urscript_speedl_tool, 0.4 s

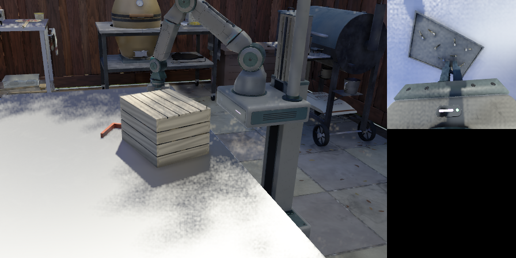R -167 647 1889, 0 100 0, 100 0 -2, 6. Base. Camera 662, 1 37 93, 100 -2 0

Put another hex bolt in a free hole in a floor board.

speedl(in_tool([-0.008, 0.003, -0.044, 0.00, 0.03, -0.02]), a=5)
rq_move(255)
set_base([0.000, 0.000, 0.000])
